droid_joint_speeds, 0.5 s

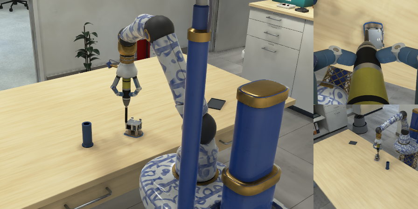R joints -22 26 -34 94 17 64 81, 528 -31 191, 1 1 -100, -14 -99 -1, 29, tips 0 -22 132, 23 10 132, -17 11 131. Torso joints 456. Base. Camera -744 821 884, 70 -56 -43, -61 -79 3

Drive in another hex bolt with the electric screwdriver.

[0.00, 0.00, 0.00, 0.00, 0.00, 0.01, 0.00, 0.90, 0.000, 0.000, 0.000, 0.000, 0.000, 0.000, 0.000, 0.000, 0.000, 0.000, 0.000, 0.000, 0.000]
